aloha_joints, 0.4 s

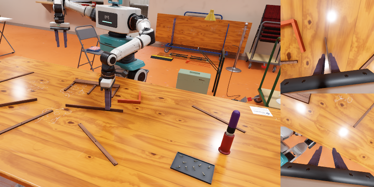R joints 119 59 -114 122 -77 84 19, 374 -251 178, 0 0 -100, 64 -77 0, 44. L joints 83 50 -98 53 -85 76 128, 557 468 26, 0 0 -100, 82 58 0, 19. Torso joints 322. Base. Camera 1185 1167 570, -71 -55 -44, -64 76 7
[1.441, 0.865, -1.711, 0.921, -1.489, 1.330, 2.239, 0.15, 2.086, 1.029, -1.991, 2.136, -1.336, 1.465, 0.338, 0.34, 0.322, 0.000, 0.000, 0.000]

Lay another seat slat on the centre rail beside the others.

[1.444, 0.907, -1.717, 1.013, -1.506, 1.318, 2.292, 0.15, 2.085, 1.029, -1.991, 2.135, -1.336, 1.465, 0.338, 0.34, 0.322, 0.000, 0.000, 0.000]
